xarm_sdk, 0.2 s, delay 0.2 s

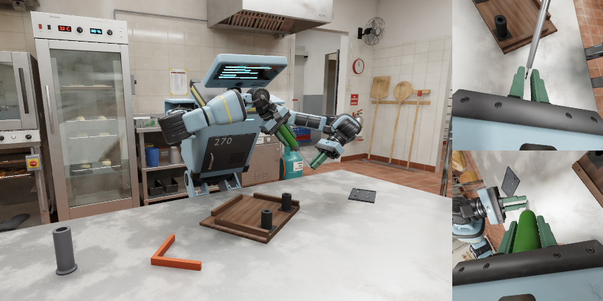R 483 44 258, 11 63 -77, -6 -77 -64, 34. L 501 156 144, -14 -72 -68, -98 18 1, 12. Base. Camera 1323 -665 421, -87 45 -19, 46 89 -1
right.set_servo_cartesian([483.4, 43.7, 257.7, -140.2, -2.7, -6.4])
right.set_gripper_position(260)
left.set_servo_cartesian([501.4, 156.0, 144.0, 179.3, -46.9, -100.1])
left.set_gripper_position(93)
base.move(0.0, 0.0, 0.0)

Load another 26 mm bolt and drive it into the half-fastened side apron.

right.set_servo_cartesian([495.2, 28.8, 257.5, -142.4, -2.7, -7.2])
right.set_gripper_position(183)
left.set_servo_cartesian([516.5, 190.4, 145.4, 180.9, -40.4, -107.4])
left.set_gripper_position(109)
base.move(-0.1, 0.1, 0.0)
